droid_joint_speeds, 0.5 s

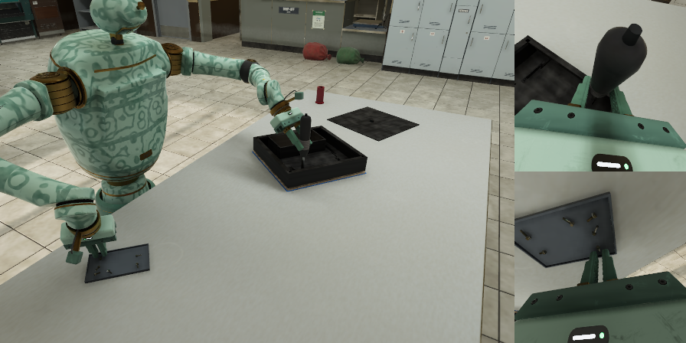R joints 103 78 -112 100 132 -92 -92, 404 -413 781, -24 24 -94, -69 -72 -1, 9. L joints 90 42 -80 95 63 -65 66, 700 181 904, 72 -18 -66, -24 -97 0, 35. Torso joints 221. Base. Camera 1088 -805 1407, -43 75 -50, 87 50 0

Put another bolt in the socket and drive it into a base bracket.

[-0.01, -0.01, 0.00, -0.02, 0.00, 0.01, -0.01, 0.89, 0.00, 0.00, 0.00, 0.00, 0.00, 0.01, 0.00, 0.77, 0.000, 0.000, 0.000, 0.000]
